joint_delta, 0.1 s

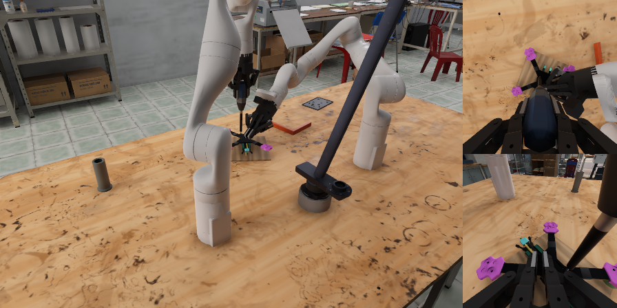R joints -31 77 -62 114 6 24 97, 376 -26 838, -26 82 -50, 95 30 0, 8. L joints 54 29 17 83 -9 69 -28, 417 -9 994, 0 0 -100, -14 -99 0, 34. Camera -542 664 1433, 72 -47 -52, -55 -84 0

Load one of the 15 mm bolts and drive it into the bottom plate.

R501506504500503497503501 L506501501501504498495490
